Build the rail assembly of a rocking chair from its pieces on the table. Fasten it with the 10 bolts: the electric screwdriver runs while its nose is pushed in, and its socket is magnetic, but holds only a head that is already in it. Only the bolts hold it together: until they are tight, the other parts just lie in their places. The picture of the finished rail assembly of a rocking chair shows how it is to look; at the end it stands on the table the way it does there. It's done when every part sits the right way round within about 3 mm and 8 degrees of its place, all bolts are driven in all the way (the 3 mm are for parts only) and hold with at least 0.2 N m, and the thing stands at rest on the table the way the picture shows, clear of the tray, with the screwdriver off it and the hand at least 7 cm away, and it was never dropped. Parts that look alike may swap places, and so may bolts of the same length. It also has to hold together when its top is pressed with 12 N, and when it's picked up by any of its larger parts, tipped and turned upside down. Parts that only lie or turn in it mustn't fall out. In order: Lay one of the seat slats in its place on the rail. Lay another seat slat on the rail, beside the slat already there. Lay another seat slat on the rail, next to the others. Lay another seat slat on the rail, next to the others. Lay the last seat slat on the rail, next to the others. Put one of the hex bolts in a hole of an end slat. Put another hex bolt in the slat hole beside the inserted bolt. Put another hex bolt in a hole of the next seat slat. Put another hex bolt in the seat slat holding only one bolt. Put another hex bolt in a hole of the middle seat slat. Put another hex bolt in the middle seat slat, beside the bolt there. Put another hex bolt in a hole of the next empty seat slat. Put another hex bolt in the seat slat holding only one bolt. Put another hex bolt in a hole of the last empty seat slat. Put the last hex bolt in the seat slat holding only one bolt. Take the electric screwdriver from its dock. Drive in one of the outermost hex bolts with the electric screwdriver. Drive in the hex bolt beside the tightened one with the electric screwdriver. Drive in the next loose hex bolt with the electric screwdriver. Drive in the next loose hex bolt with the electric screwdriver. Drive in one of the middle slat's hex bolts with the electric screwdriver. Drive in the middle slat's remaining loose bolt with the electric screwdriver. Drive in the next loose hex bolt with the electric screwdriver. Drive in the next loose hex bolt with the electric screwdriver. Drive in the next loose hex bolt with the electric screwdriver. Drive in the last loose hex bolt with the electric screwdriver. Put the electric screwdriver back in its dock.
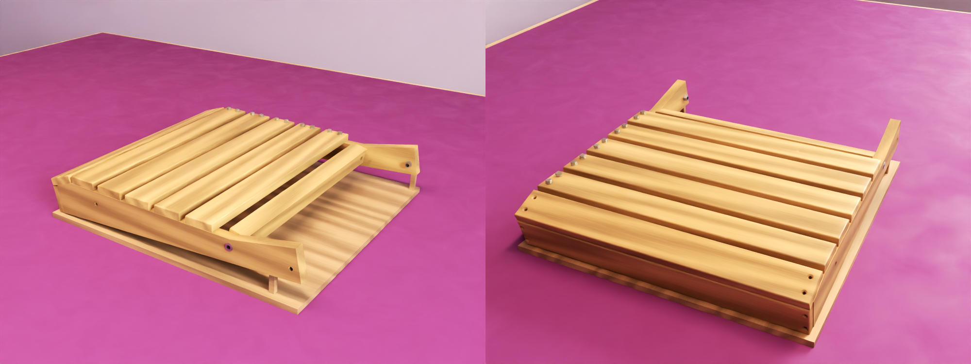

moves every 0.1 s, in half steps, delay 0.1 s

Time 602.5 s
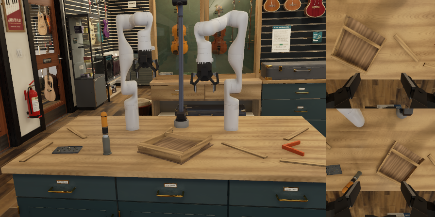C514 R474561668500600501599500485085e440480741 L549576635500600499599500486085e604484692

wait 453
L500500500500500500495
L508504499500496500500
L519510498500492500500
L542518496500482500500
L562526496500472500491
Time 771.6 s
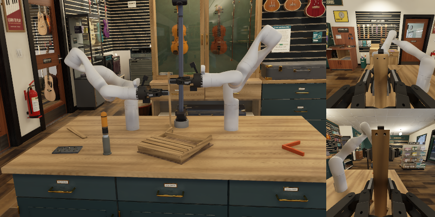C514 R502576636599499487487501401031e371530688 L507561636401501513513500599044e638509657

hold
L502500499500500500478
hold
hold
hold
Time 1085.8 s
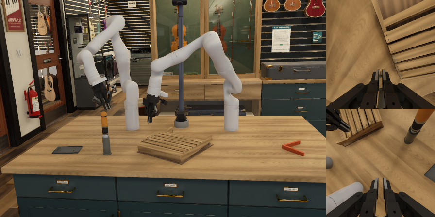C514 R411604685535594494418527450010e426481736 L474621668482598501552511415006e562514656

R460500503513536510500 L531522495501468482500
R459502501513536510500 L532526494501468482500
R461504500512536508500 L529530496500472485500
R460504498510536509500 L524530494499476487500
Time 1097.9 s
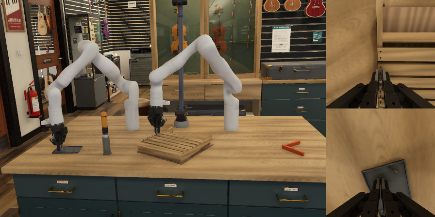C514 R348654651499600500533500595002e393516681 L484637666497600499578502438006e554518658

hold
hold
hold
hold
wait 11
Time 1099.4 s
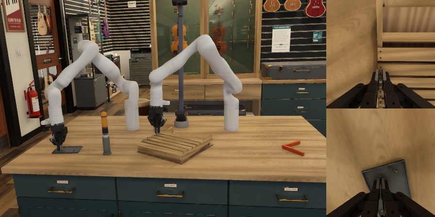C514 R348654651499600500533500595002e393516681 L484637666497600499578502438006e554518658

hold
hold
hold
hold
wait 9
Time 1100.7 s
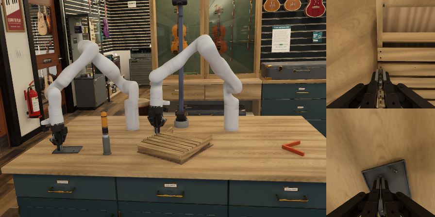C514 R348654651499600500533500595002e393516681 L484637666497600499578502438006e554518658

hold
hold
hold
hold
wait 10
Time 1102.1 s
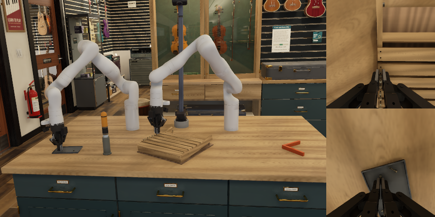C514 R348654651499600500533500595002e393516681 L484637666497600499578502438006e554518658

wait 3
R500500500
R500494500 L500502500
R501484502 L501504502
R501460502 L501506502
R504438505499496498500 L501506502500500500508
R512418517498484496500
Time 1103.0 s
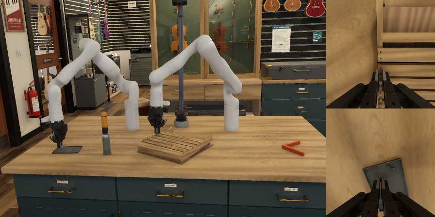C514 R349646652500600500532500595002e396512684 L484638666497600499578502438006e554518657

R518406529499474494500
R526400534498470490500
R531400534498466490500
R532404536498464490500
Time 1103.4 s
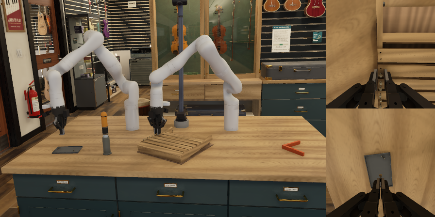C514 R354626659505600498511501599002e401500697 L484638666497600499578502438014e554518657

R532406536497464488500
R533416535495464489500 L499498498
R533426534495462489500 L499496498
R536436532495462489500 L500486500
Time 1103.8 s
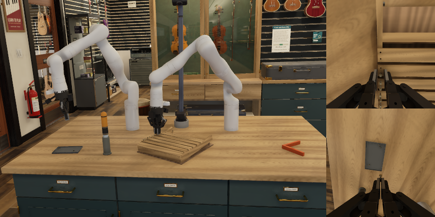C514 R361608666512599497484505599002e406492710 L484638666497600499578502438014e554518657

R534438531492462488500 L498474501
R535444528491462489500 L493460499500506504500
R534452527492462488500 L487456501501512506500
R536458526491464491500 L479464503500520509500
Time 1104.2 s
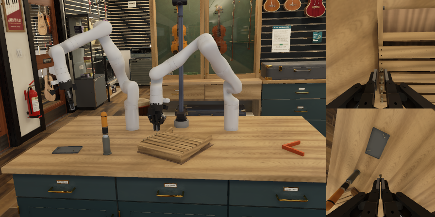C514 R367597672519598496461511592002e408489717 L483632666495600499577504436014e556516658

R534462527491464491500 L471482509499528513500
R535468524489464490500 L468490506498532516500
R536472521489464490500 L469492505498534516500
R536476521489464490500 L469492505498534516500
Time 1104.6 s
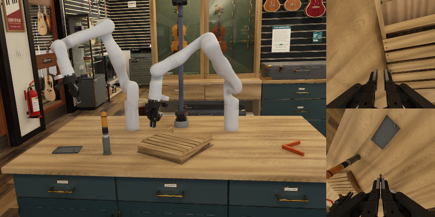C514 R375589678528596495438522575002e412486724 L476627668484599501559510420014e560516656

R539478518487464490500 L469494503497532517500
R536484517487464490500 L468494506495532518500
R535486515487464490500 L467492508495532518500
R538490516487464490500 L469492505492532517500
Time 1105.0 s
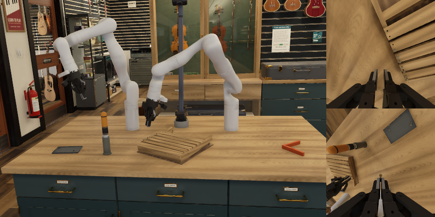C514 R381586681534594494423531556002e414485728 L470626669474597503539513409014e562517653

R539490513484466489500 L469492505492532517500
R537492514483466490500 L468490506493532518500
R539492513483466490500 L469492503490530517500
R538494511483466492500 L468494506488530518500e507516482
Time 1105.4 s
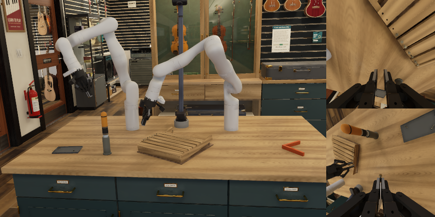C514 R389584684542591493414542531002e416484731 L463624670463593505515511402014e564520650

R538494511483466492500 L467492508488530518500
R541494508481468491500 L471494504490526517500
R542494505481468491500 L474492505489524516500
R540498502479468492500 L480496505492518512500
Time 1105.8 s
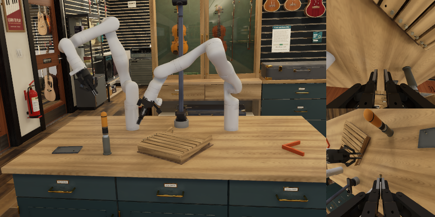C514 R398582685549587492413549500002e418483734 L456622672452588506491502400014e565523646

R540502502479468492500 L487498501494512507500
R540502502479468492500 L496498500497506503500
R540504502479468492500
R540508497479470492500 L500500500
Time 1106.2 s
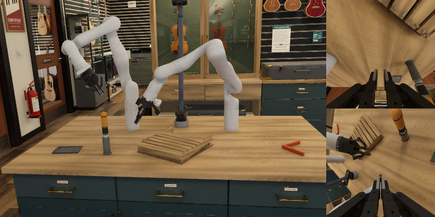C514 R406583685555583491418552475002e419483735 L455622673450586507485499401014e565524645

R541514495477470493500
R541518495477470493500
R541520495475470494500
R545526493475470494500
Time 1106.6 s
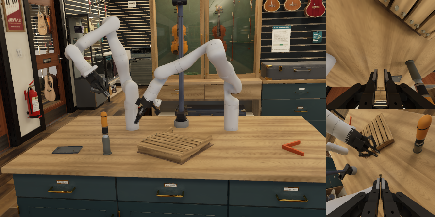C514 R416587684562578491431548446002e418483735 L455622672450586507486500401014e565524645

R546530490474472492500
R546536490474472492500
R546542490473474494500
R545550489473474494500
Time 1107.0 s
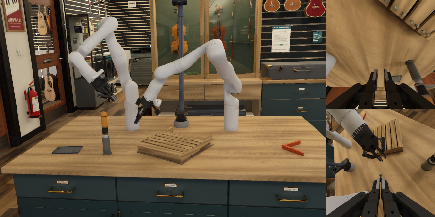C514 R426594681568573490447539425002e414484733 L455622672450586507486500401014e565524645

R542554486473474494500e449518483
R542562486471474493500
R542568486471474493500
R542580481471476493500
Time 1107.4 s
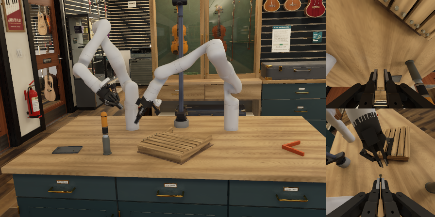C514 R435607678574567490466525409002e400489727 L455622672450586507486500401014e565524645

R543588479472478495500
R542590481472480495500
R539584485474480496500
R529564487479486498500
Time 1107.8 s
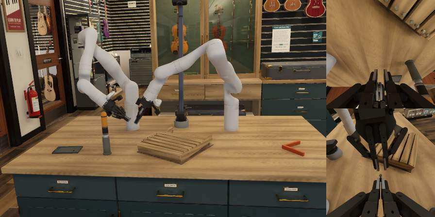C514 R444626673578561490482507402002e380504716 L455622672450586507486499401014e565524645

R518540492487492499500
R507518497
hold
hold
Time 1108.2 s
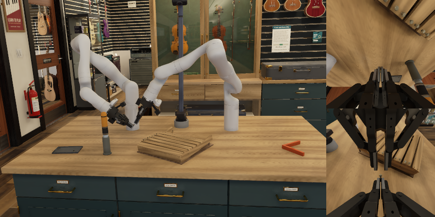C514 R447631672579560489486501401002e375509713 L455622672450586507486500401014e565524645

R497500499
hold
hold
hold
hold
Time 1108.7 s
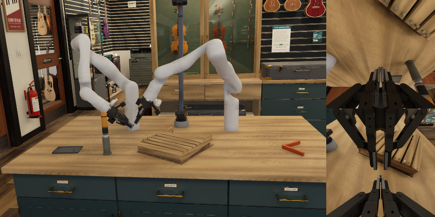C514 R447631672579560489485501401002e375509713 L455622672450586507486500401014e565524645

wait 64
L498502501
L496508500
L492514501
L491516500502500499500
L490512502
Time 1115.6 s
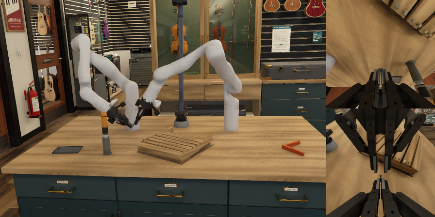C514 R447631672579560489485501401002e375509713 L454624673450586507486500401014e564525645

L494510501
L495508502
L497506499
hold
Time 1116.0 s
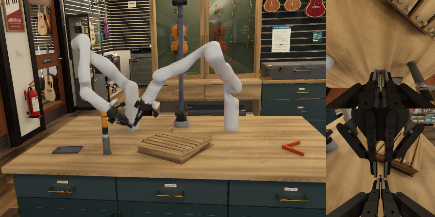C514 R447631672579560489485501401002e375509713 L452626673450586508486500401014e562527644

L500500500
hold
L499500498500500500492
hold
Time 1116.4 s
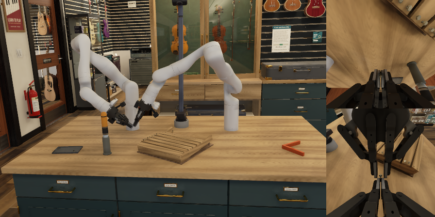C514 R447631672579560489485501401002e375509713 L452626673450586508486500401014e562527644

hold
hold
hold
hold
L500500500500500500497
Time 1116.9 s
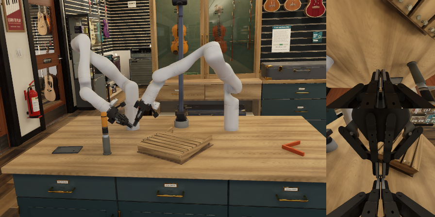C514 R447631672579560489485501401002e375509713 L452626673450586508486501401006e562527644

hold
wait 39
R500500500500498500514
R500500500500498500506
hold
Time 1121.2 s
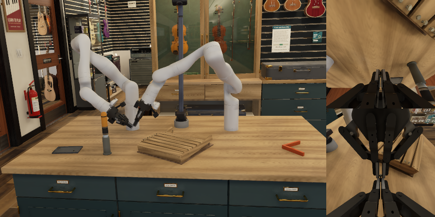C514 R447631672579560489486501401002e375509713 L452626673450586508486501401006e562527644

hold
hold
hold
R498498501
R490492502
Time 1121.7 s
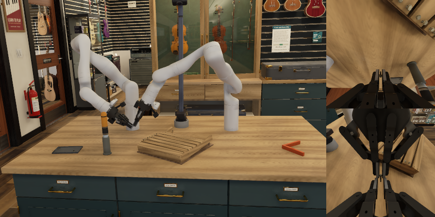C514 R447631672579560490486501401012e375509713 L452626673450586508486501401006e562527644

R479484503500502500500 L502498499
R466468502505508502500 L506492499
R459456501513516505500 L513480499499498498500
R461452500520522506500 L522470501504492494500
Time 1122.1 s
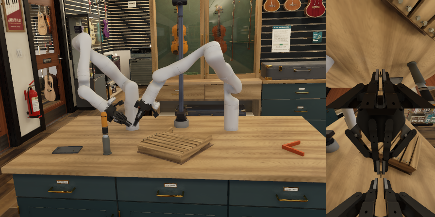C514 R443627673579561489484502401012e377506717 L453625673450586508486501401006e563527644

R470454500525526506500 L531468506508484488500
R472456497527528506500 L534474507511476484500
R472458497525530506500 L533482509510472483500
R472464495525530506500 L534492507512470482500
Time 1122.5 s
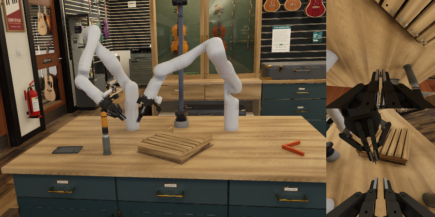C514 R434617673572568485463519409012e395493724 L459619673456590506499507400006e565520649

R472470497524530505497 L534496507510470483500
R472476497524530505500 L535502500509468481500
R472480497522530505500 L534504502509470481500
R474482496521530504500 L535506500507470482500
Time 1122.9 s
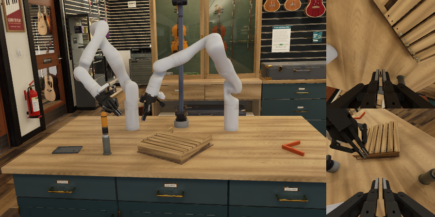C514 R429611673566573482445531422008e403489727 L466618674466594504520511403006e565516652

R474482496521532502500 L533508501505468482500
R472484495521532502500 L532510499505468482500
R472488495521532502500 L533510496505468482500
R472490497521534502500 L536514493503468483500
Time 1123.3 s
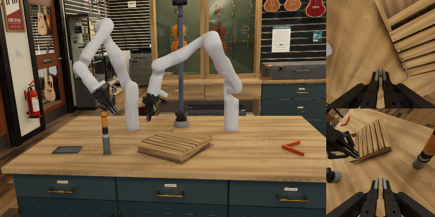C514 R422607672559578479427541445008e411485730 L473620673479598502546512412006e562513657

R474492496521534502500 L532516494503468483500
R473494493519534503500 L533522492501468482500
R473496493518534501500 L532524488501468482500
R473498494518534501500 L529526491500472485500
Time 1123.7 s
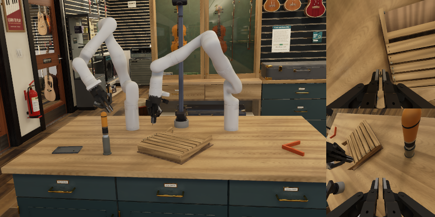C514 R417606672554581476417546468008e414484731 L480624671489599500565507424006e560513659

R475500494517534499500 L528528490499476487500
R474502492515534500500 L520528495499484492500
R473504493515536500500 L512524497500490496500
R473502493515536500500 L504522498
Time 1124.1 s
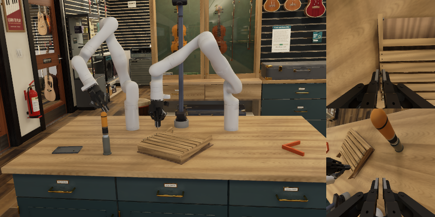C514 R412606670548584474413549496008e416484731 L485629670499600499577500436006e557514660

R474502492516534497500 L502518499
R474504490514534498500 L500510500
R475506489514536496500
R475506489514536496500
